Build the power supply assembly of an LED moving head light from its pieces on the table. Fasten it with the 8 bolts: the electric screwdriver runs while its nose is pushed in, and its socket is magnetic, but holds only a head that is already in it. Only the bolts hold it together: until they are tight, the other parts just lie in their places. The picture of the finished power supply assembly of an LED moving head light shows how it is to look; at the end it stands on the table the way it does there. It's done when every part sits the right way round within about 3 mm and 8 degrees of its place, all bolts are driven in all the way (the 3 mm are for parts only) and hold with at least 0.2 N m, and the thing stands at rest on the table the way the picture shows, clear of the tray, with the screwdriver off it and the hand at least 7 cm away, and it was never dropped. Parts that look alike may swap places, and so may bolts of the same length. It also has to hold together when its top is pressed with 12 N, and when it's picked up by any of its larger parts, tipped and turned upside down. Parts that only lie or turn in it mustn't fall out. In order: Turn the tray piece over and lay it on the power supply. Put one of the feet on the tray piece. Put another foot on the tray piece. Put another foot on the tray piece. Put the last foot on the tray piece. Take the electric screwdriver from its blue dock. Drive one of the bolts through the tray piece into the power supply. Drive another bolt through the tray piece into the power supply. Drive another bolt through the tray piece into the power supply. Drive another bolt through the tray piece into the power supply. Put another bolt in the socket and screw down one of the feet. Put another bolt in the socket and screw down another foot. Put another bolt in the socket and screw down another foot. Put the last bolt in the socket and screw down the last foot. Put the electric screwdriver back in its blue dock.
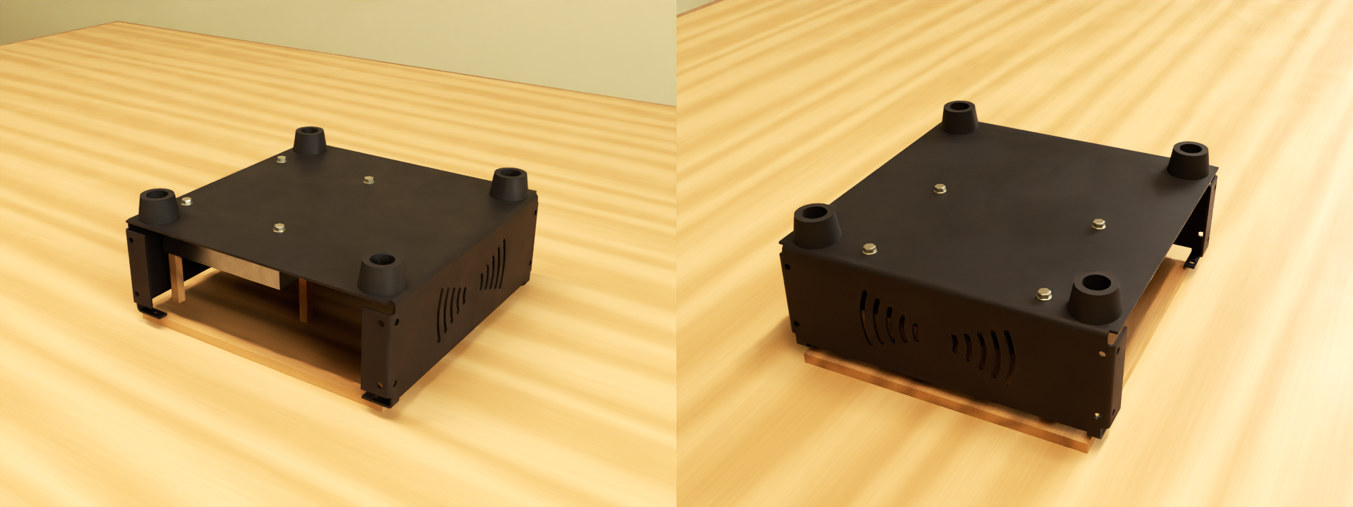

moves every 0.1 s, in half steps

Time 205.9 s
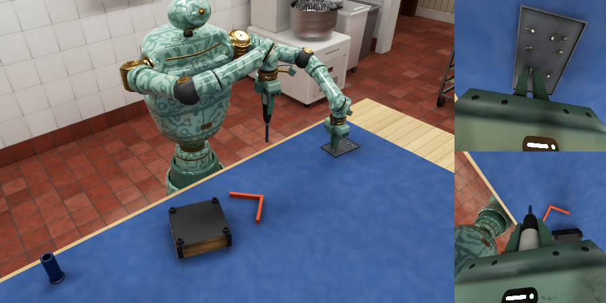C536 R524671545501600500536500407030e458637523 L604750595500600500547500412011e574668655

hold
hold
hold
L498500500
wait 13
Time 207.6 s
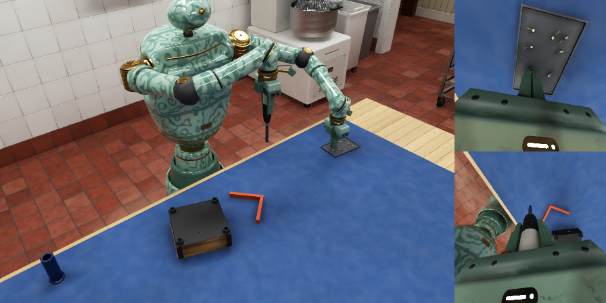C536 R524671545501600500536500407030e458637523 L604750595500600500547500412002e574668656

R496500500 L500498500
R490510497 L500490500
R485522494 L498478500
R479526494 L494460497498502500500
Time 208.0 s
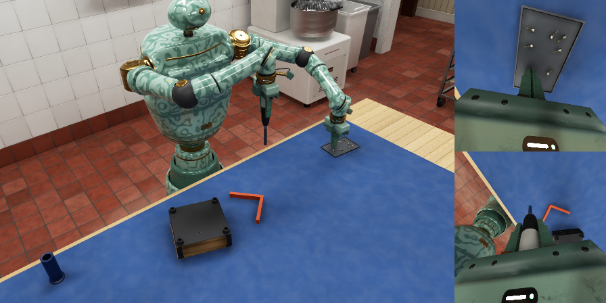C536 R522675544501600500536500407030e456639521 L604747595500600499547500412002e575667656

R481522494 L483446490492508497500
R488510497 L461444474485520492500
L438452461477530488500
L423466452472540483500
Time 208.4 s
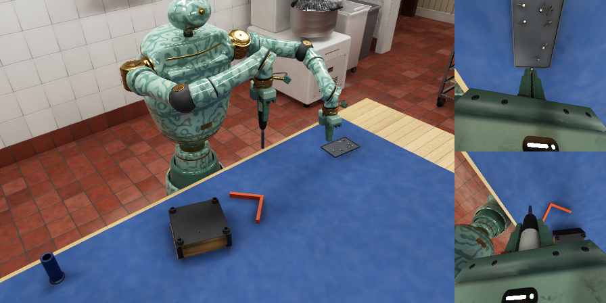C536 R520677543501600500536500407030e454641519 L594736588506599486531485406002e575662663

L415476445466546478500
L412482442463552472500
L412482442462554464500
L412482442462554456500
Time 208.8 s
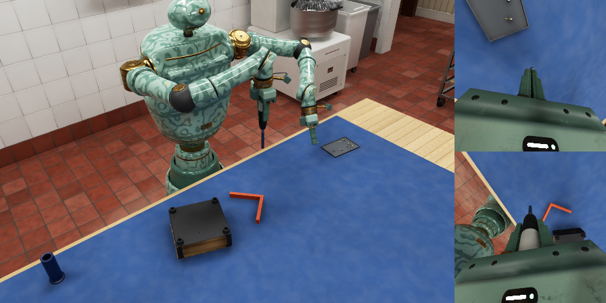C536 R520677543501600500536500407030e454641519 L576732576518589457488459410002e573663669

L412480440463554452500
L412478440463552446500
L412478440466548440500
L412476440467542436500e486562464
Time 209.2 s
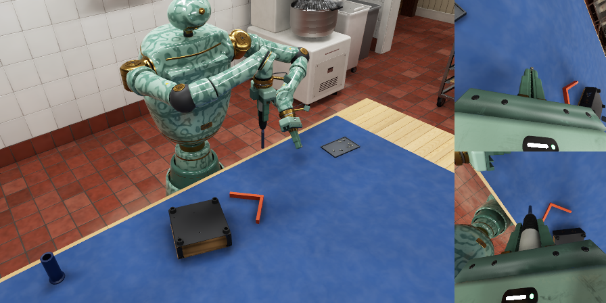C536 R520677543501600500536500407030e454641519 L557728564528565429440454435002e571672667

L410474442468536436500
L409474446470530437500
L409474448472524437500
L413476451476518441500
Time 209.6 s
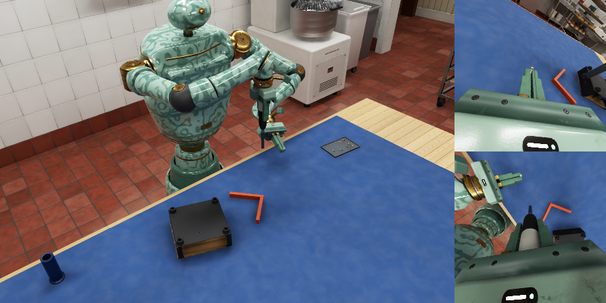C536 R520677543501600500536500407030e454641519 L538722552534534412412478457002e566687657

L418480455481512450500
L432484463486508462500
L447486472491504475500
L464490482496502483500e481518466
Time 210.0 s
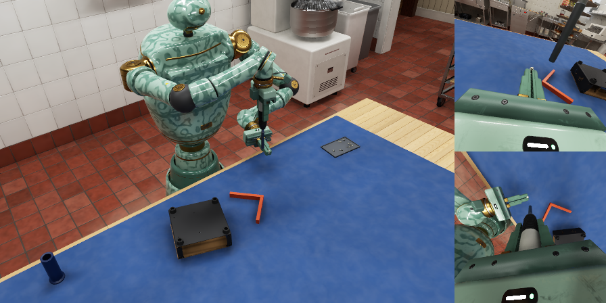C536 R520677543501600500536500407030e454641519 L525719545536517408407497463002e558698646

L479494490497502492500
L490498495
hold
hold
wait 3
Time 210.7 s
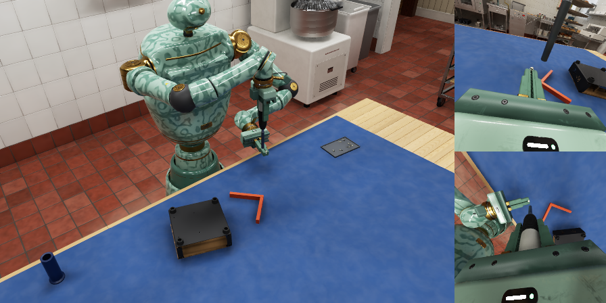C536 R520677543501600500536500407030e454641519 L523719544536515408407499464002e556699643

hold
hold
L500498500500500498500
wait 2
L498500502
hold
